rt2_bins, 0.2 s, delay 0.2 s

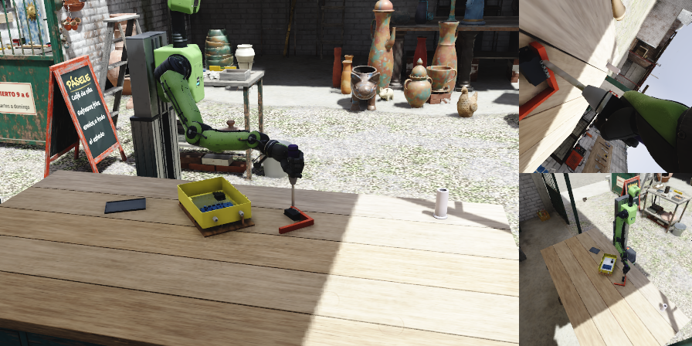R 698 -596 940, 40 -91 -14, 90 42 -14, 0, tips 37 65 102, 20 34 73, 5 34 72, -9 30 67. Base. Camera 1036 -2217 1590, -26 89 -37, 96 27 -3

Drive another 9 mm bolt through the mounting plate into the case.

0 128 127 128 128 128 128 255 128 128 128 128 128 128 128 128 128 128 128 128 128 128 128
